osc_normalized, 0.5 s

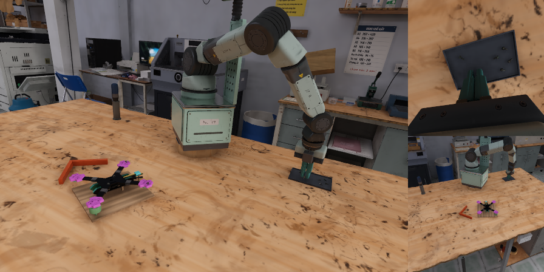R -329 331 790, -15 -10 -98, -64 77 2, 6. Camera 286 953 1220, -29 -88 -37, -96 29 7

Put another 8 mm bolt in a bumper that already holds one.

[0.487, 0.255, 0.134, 0.072, 0.223, -0.409, 1.00]
